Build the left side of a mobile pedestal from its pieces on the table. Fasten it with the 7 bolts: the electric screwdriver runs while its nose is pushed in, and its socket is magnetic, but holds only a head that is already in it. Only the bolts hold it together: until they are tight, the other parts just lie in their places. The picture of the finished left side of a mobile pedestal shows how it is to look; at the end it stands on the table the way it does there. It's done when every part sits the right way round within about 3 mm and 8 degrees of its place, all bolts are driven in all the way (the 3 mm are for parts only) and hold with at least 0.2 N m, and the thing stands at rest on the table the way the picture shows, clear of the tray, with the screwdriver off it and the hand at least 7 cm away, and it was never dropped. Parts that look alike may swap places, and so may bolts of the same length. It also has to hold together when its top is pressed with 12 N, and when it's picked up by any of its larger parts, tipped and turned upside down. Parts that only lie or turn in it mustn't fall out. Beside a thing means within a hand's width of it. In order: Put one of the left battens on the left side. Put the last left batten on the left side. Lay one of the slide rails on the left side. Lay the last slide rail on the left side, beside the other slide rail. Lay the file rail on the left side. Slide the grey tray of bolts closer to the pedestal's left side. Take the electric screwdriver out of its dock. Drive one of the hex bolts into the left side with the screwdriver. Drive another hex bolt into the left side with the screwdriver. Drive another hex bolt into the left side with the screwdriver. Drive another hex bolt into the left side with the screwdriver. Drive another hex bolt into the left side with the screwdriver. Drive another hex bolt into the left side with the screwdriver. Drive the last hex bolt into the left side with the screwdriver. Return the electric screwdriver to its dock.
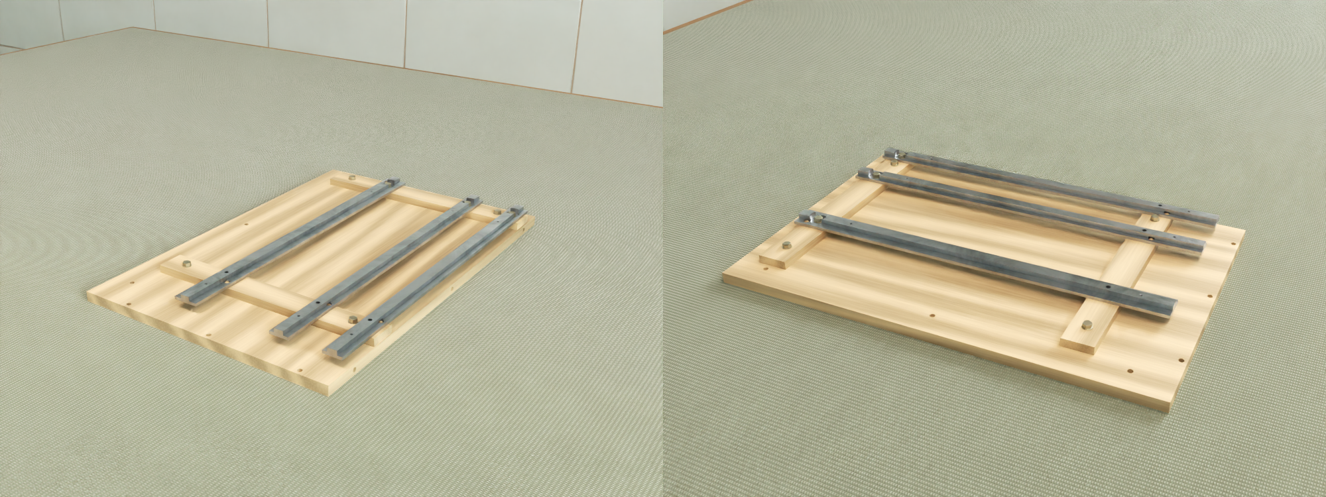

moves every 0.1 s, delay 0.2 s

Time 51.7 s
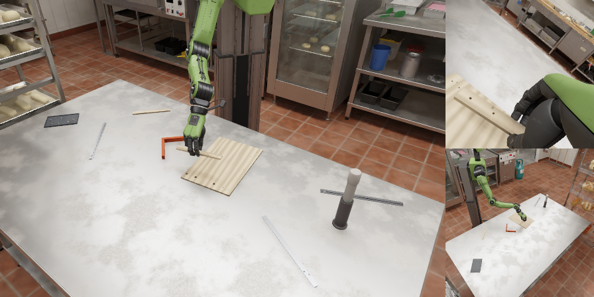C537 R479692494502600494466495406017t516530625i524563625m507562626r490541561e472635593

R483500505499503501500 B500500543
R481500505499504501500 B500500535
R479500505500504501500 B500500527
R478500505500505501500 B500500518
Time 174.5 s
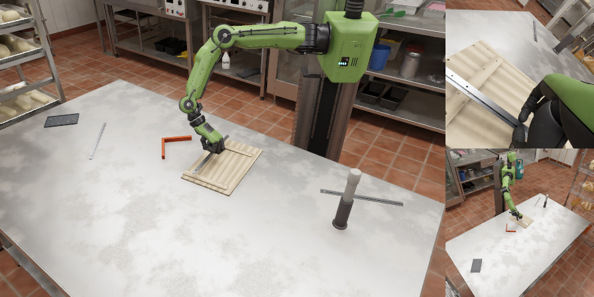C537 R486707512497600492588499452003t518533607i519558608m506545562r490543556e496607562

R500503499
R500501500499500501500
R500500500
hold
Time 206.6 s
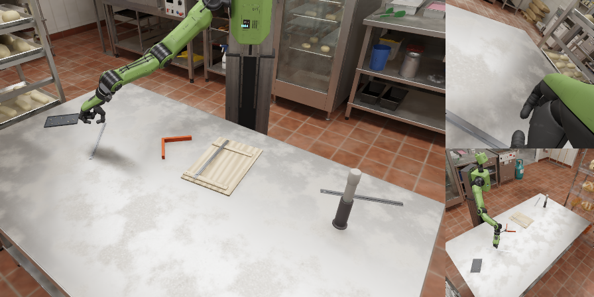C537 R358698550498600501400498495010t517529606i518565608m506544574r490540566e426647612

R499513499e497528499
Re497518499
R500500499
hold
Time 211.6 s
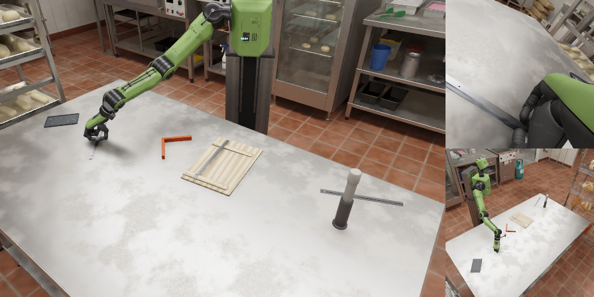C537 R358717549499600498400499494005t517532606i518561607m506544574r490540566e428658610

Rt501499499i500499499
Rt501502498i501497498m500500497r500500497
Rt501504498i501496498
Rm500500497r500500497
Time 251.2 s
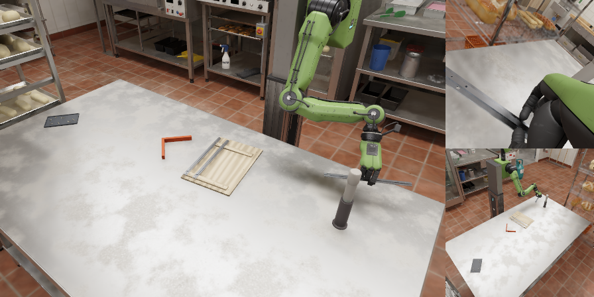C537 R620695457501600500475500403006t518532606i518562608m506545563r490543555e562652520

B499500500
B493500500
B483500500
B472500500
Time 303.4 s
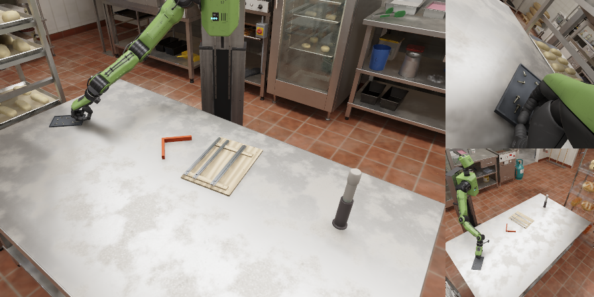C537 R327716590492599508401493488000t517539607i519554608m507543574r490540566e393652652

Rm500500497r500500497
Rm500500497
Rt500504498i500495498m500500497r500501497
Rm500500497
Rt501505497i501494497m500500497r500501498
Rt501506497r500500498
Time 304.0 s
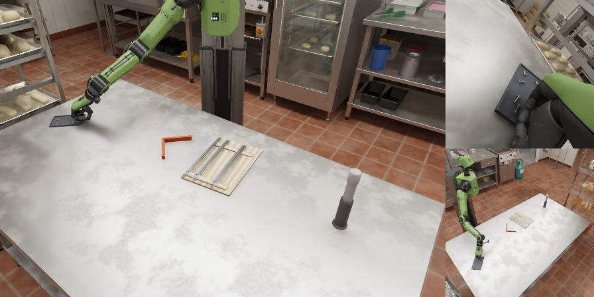C537 R327716590492599508401493488000t517539606i519553607m507543569r490541561e393652652

Ri501493497m500501498r500500498
Rt501507496m500501498
Rt501508496i501492496m500501498r500501498
Ri502491495m500500498
Rt502509495
Ri502490495m500500498r500500499
Rt502510494i502490494r500500498
Rm500501498
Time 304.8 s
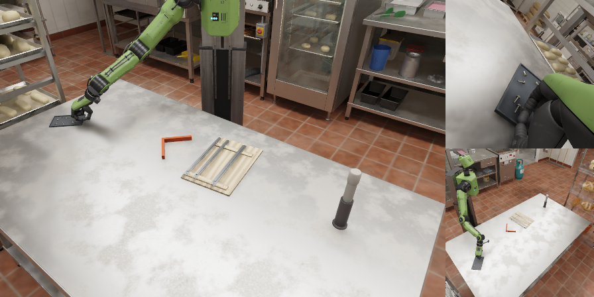C537 R327716590492599508401493488000t518539606i520553607m507545564r490542557e393652652

Rr500501499
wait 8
R502502500
R505502501501500499500
R508502501
R511501501t501509495
R514501500501501499500t501507496
R518501499i502487493
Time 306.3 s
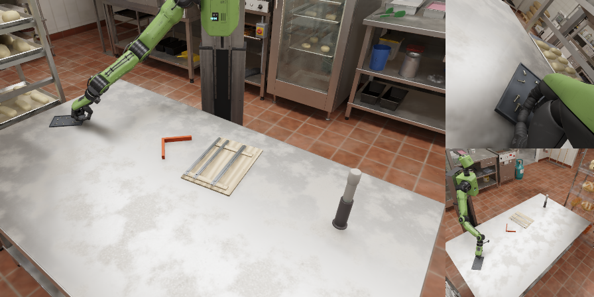C537 R328715590493599509401494489000t518541605i520555608m507545563r490543556e393652652

R521502498500501498500t501505497
R523502498499501498500
R526502498499502498500
R529502497499502497500
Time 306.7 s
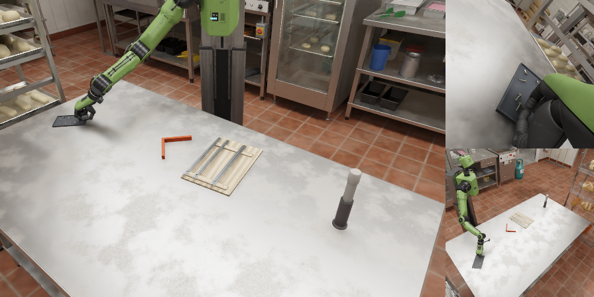C537 R333715589494599509401495490000t518545603i518556609m507545563r490543556e394654654

R532502497499502497500t501505497i503486492
R533502497499501497500
R534502497499501497500
R533502497498502497500
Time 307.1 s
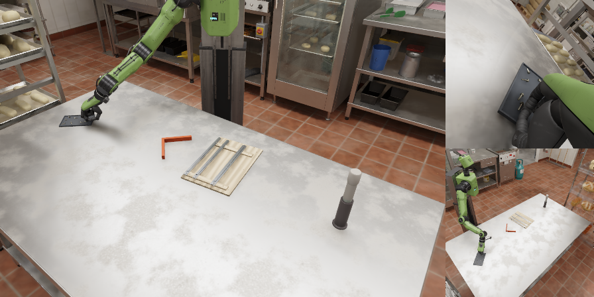C537 R343715588498600507400498493000t519545603i518556609m507545563r490543556e397657656

R534503497497502496500
R534502497497502496500
R535502498497501496500
R535502497497501496500
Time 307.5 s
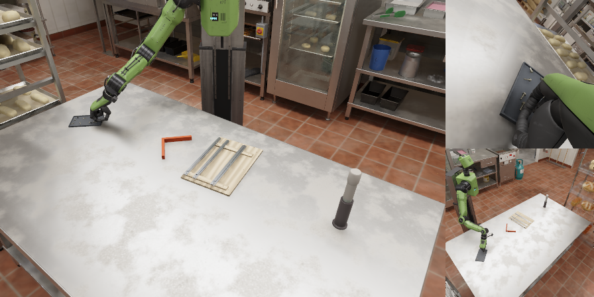C537 R355715586502600503400502495000t519546603i518557609m507545563r490543556e400660658

R534502498497501496500
R534503498497501496500
R534504499497499496500
R534503500497496496500
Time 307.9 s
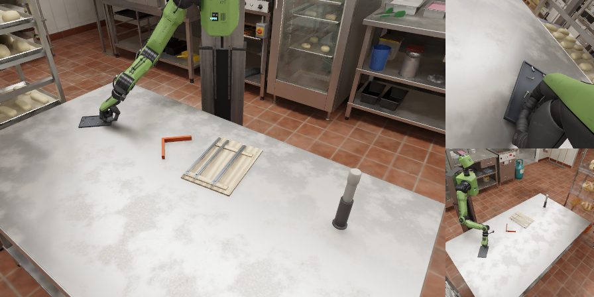C537 R366715585506600498400506497000t519546603i518557610m507545563r490543556e404663660

R534503502497494497500
R534503503497493497500
R533503504497492497500
R534503505497491497500
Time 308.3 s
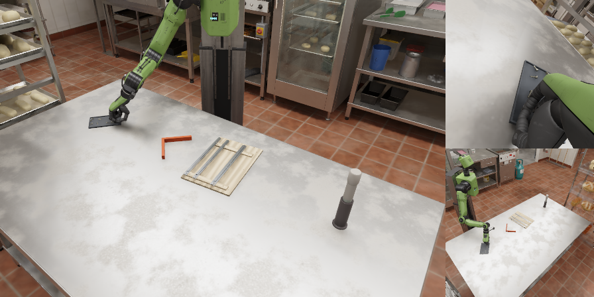C537 R378715584510599494401510491000t519546603i518557609m507545563r490543556e408666665

R534503505497491497500
R534503504496492497500
R534502504496492497500
R532502504496492497500
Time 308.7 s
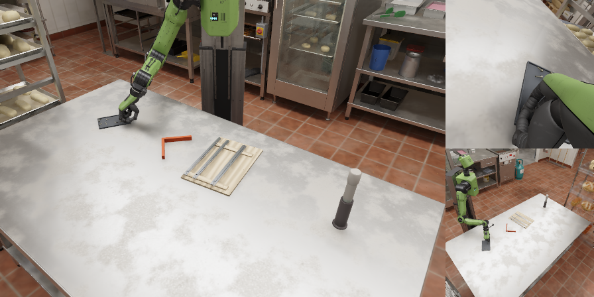C537 R390715585514598490403512478000t519546603i518557609m507545563r490543556e412669671

R530502503496492497500
R526502504497493497500t500504498
R524502504497493498500
R521502503498494498500
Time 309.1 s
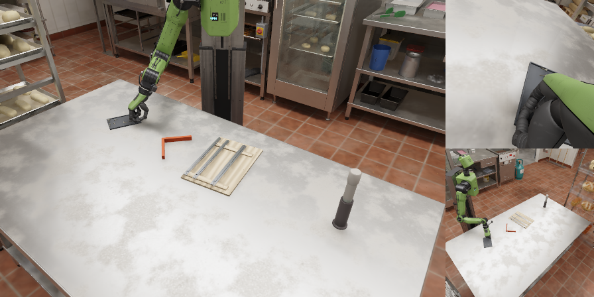C537 R401715586519597486407514467000t519546603i518557609m507545563r490543556e416671677

R518502502498495498500
R515502501499497498500
R512503501499497498500
R510503501499497499500
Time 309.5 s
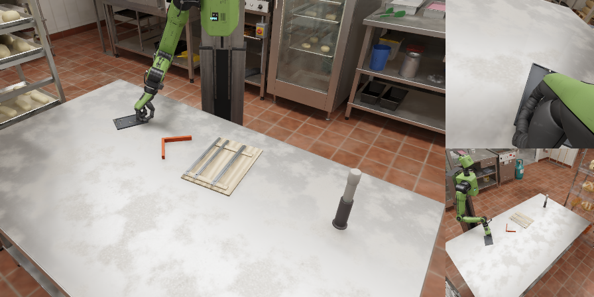C537 R408715587522596484410514459000t518545603i518556609m507545563r490543556e419672679

R510503501
R510502501500498499500
R509502501500498499500
hold
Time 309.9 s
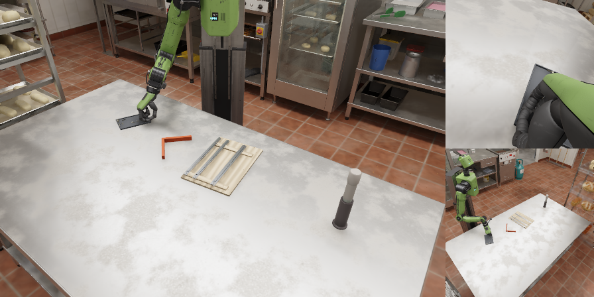C537 R411715587524596483411515457000t518545603i519556608m507545563r490543556e420673681

hold
hold
Rt501505497
hold
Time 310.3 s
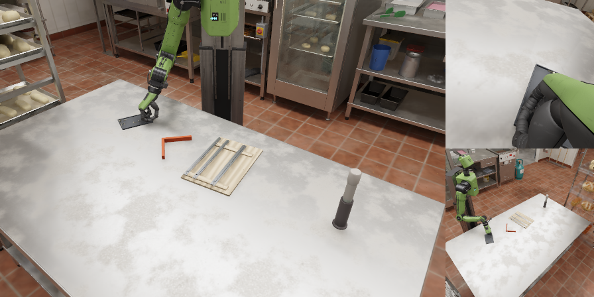C537 R412715587525595483412515455000t518545604i519555608m507545563r490543556e421673681

hold
Rt502510493i504482489
R502500500t502511492i504482488
Rt501508494i503485490m500499501r500499501
Rt500500499i501494496m500499505r500498505
Rt500492502i500503499m500497508r500496507
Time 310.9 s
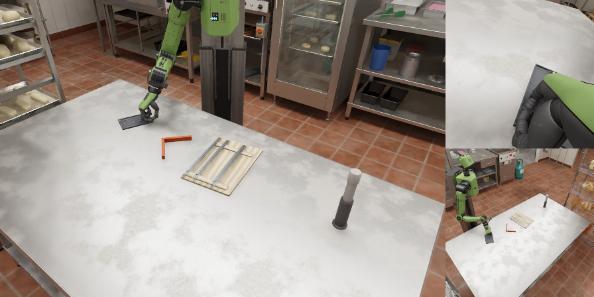C537 R412715587525596484412515455000t518544604i519554608m507545563r490543556e421673681

R502500500t499491503i499505500m499499508r500498507
Ri499505500m499500503r500499506
R500499500500500500500i499505501m500500502
Rm500500502
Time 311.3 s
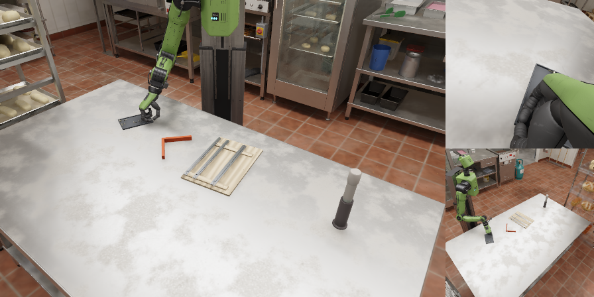C537 R413715587525595484412515455000t518536606i518558607m506543571r490540564e421673681

Rt500498500
Rt500495500i500503500m500501502
Ri499504500
Ri500502500
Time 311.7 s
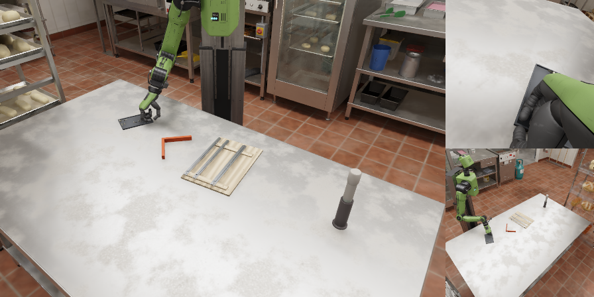C537 R413715587525596484412515455004t517533606i518562608m506543573r490540566e421673681

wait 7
Ri499500500
hold
hold
R501496500
R501491499
R500486499500500501500
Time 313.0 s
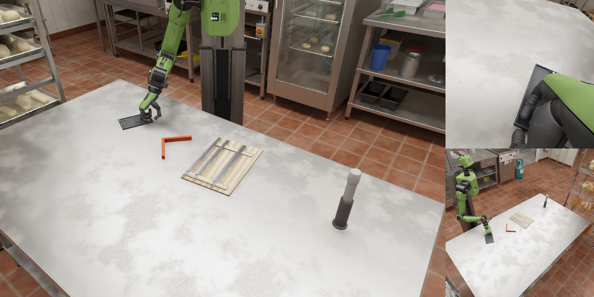C537 R413715587525596484412515455008t517530607i518564608m506544574r490540566e421673681

R500483499500500501500
R500480500500501501500
R500478500500501501500
R500480500
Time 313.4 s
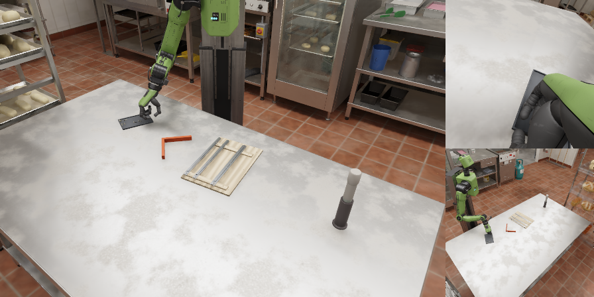C537 R413709587523596483411514456008t517530607i518564608m506544574r490540566e420672679

R501484499500500501500
hold
R500497499
R500500500
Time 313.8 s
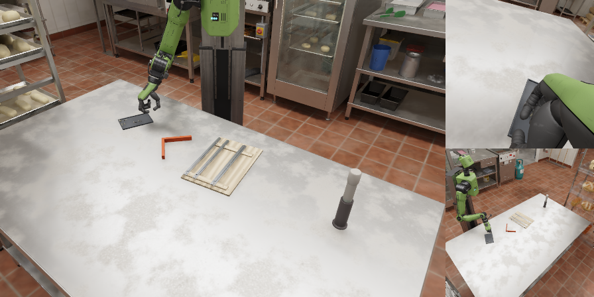C537 R413701587521596483411512456008t517530607i518564608m506544574r490540566e418672678

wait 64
Ri500500501
Rt501496505i499506508m499500506
Rt500483515i498519516m499504524
Rt499468517i504533515m499534546
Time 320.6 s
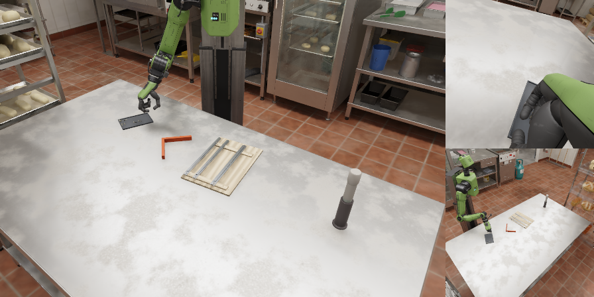C537 R413701587521596483411512456010t518529608i517565611m506543575r490540566e418672678

Rt498466511i506533507m500559543
Rt498476502i505518501m501555524
Ri504507499
Rt499495498i502503499m501511499
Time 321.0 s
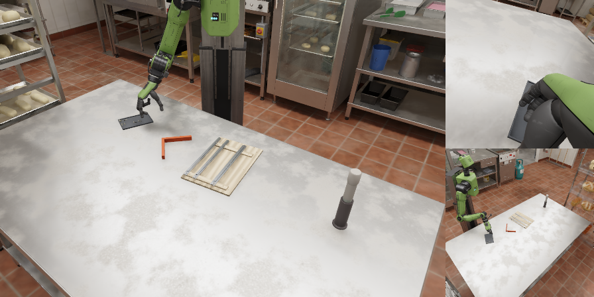C537 R413701587521596483411512456091t516493624i521603625m505595626r490540566e418672678

Rt499497499
hold
Rt500499500
hold
hold
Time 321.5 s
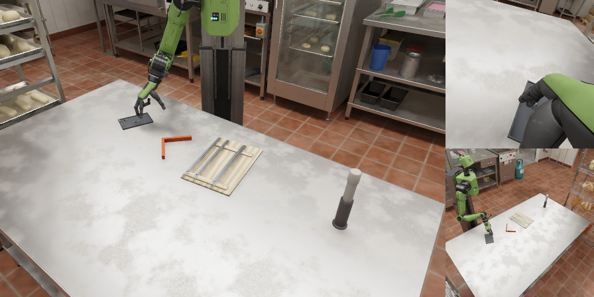C537 R413701587521596483411512456096t515488623i523604625m506606625r490540566e418672678

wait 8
R500499500
R500494500e500494500
R500487500e500487500
R500485500e500484500
R500490501
hold
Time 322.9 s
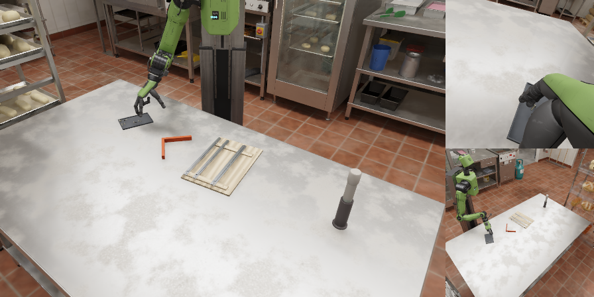C537 R413697587521596483411512456096t515488623i523604625m506606625r490540566e418668678

hold
hold
hold
hold
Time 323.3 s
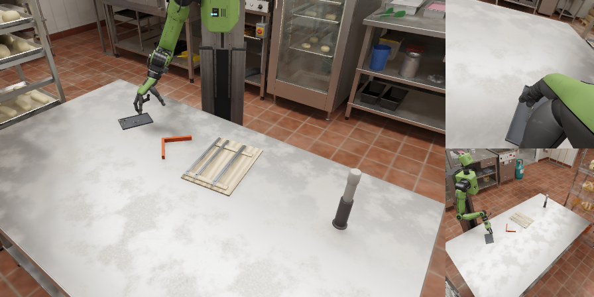C537 R413696587521596483411512457096t515488623i523604625m506606625r490540566e418667678

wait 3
R501500499 B500500505
R504500496500499499500 B500500514
R508499492500497499500 B500500525
R512499489500495499500 B500500535
R514499488500494499500 B500500545
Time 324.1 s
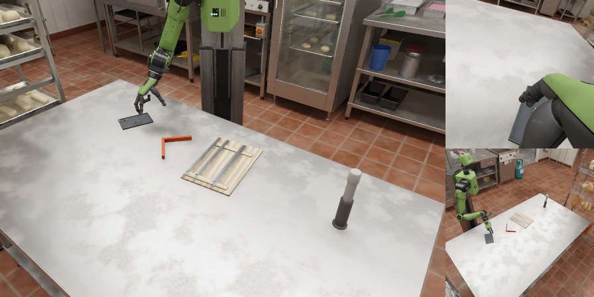C537 R416696584523596484412513453096t515488623i523604625m506606625r490540566e420668673

R515499489500495498500 B500500553
R514499491500495498500 B500500560
R513499492500495499500 B500500567
R512500494500496499500 B500500573
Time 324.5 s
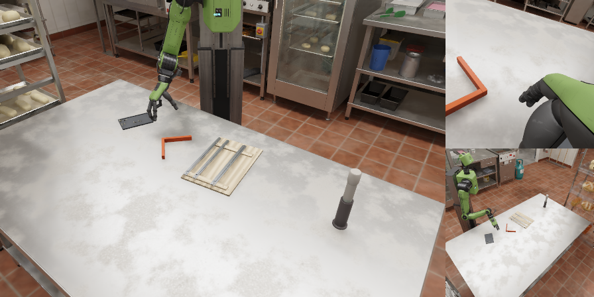C537 R437695570527596489424514436096t515488623i523604625m506606625r490540566e429670659

R512499495500496499500 B500500577
R511499497500497499500 B500500581
R508500498500498499500 B500500583
R506500499500498499500 B500500584
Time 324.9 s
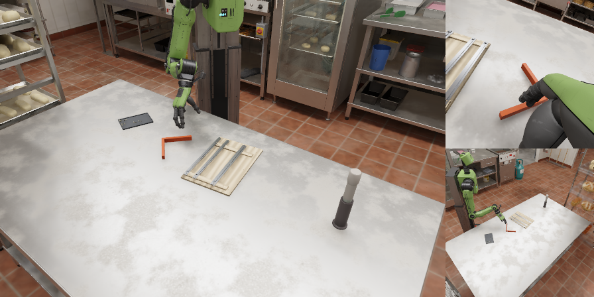C537 R468695559531595498445516418096t515488623i523604625m506606625r490540566e441671644

R504500500 B500500584
B500500583
R500500500 B500500581
R498500500500501500500 B500500577
